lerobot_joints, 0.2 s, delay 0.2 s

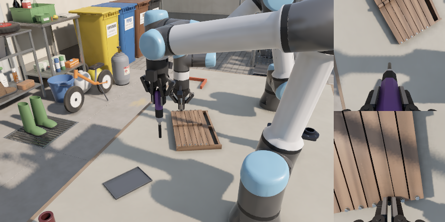R joints 18 16 119 134 90 -87, 488 -142 816, -1 0 -100, 97 25 -1, 5. L joints 10 -9 110 102 90 95, 450 215 1023, 0 0 -100, -100 9 0, 27. Camera 72 1046 1454, 34 -82 -47, -93 -38 -2
{"right_j1.pos": 17.7, "right_j2.pos": 15.7, "right_j3.pos": 119.0, "right_j4.pos": 134.4, "right_j5.pos": 89.9, "right_j6.pos": -87.0, "right_grip.pos": 5, "left_j1.pos": 10.1, "left_j2.pos": -8.6, "left_j3.pos": 110.3, "left_j4.pos": 101.8, "left_j5.pos": 90.1, "left_j6.pos": 95.0, "left_grip.pos": 32}

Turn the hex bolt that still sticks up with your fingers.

{"right_j1.pos": 17.7, "right_j2.pos": 15.7, "right_j3.pos": 119.1, "right_j4.pos": 134.4, "right_j5.pos": 89.9, "right_j6.pos": -87.0, "right_grip.pos": 0, "left_j1.pos": 10.1, "left_j2.pos": -8.6, "left_j3.pos": 110.2, "left_j4.pos": 101.6, "left_j5.pos": 90.1, "left_j6.pos": 95.0, "left_grip.pos": 20}
